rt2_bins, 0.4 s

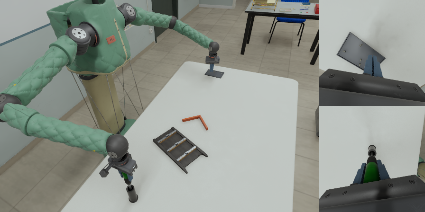R 662 -692 205, 0 0 -100, -100 0 0, 31. L 679 536 54, 0 -1 -100, -93 -37 1, 2. Camera 1070 -1028 1011, -40 65 -65, 88 46 -8

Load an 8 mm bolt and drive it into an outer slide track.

0 129 133 173 128 128 128 255 98 71 158 107 151 176 255
